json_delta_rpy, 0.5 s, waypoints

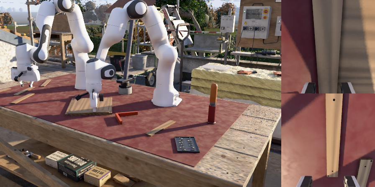R 478 -493 847, -1 1 -100, 37 -93 -1, 50. L 465 121 798, 0 0 -100, -78 -63 0, 39. Camera 1625 1195 1341, -80 -52 -28, -55 84 1

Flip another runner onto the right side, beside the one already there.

{"right": {"position": {"x": 36.5, "y": 2.1, "z": -50.8}, "rotation": {"roll": 0.3, "pitch": -0.2, "yaw": -0.1}}, "left": {"position": {"x": -5.6, "y": -2.4, "z": 46.7}, "rotation": {"roll": -8.6, "pitch": 10.0, "yaw": 6.8}, "grip": 0.73}}
